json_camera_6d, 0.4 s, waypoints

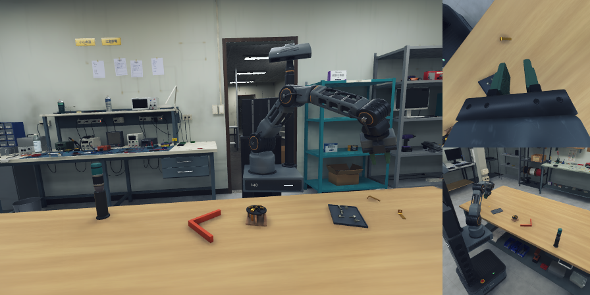R 570 39 769, 43 80 42, 81 -13 -58, 28. Base. Camera 369, -4 -99 -15
{"arm": {"position": [0.570, 0.039, 0.769], "rotation": [0.403, -0.587, 0.702, 0.807, -0.134, -0.575], "gripper": 0.028}, "base": [0.000, 0.000, 0.000]}

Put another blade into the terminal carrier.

{"arm": {"position": [0.616, 0.144, 0.755], "rotation": [0.425, -0.160, 0.891, 0.901, -0.024, -0.434], "gripper": 0.029}, "base": [0.000, 0.000, 0.000]}
